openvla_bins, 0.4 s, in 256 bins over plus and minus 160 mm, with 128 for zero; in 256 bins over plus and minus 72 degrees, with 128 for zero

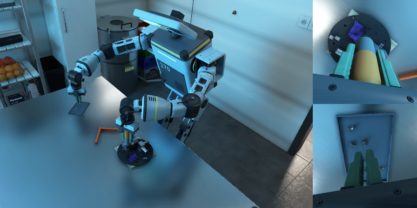R -540 -15 1753, -5 80 60, 100 4 3, 7. L -150 181 1313, -5 80 59, -86 -34 38, 34. Base. Camera 1113, 5 -80 -60

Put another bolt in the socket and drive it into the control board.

128 128 128 128 128 128 19 128 128 128 128 128 128 0 128 128 128
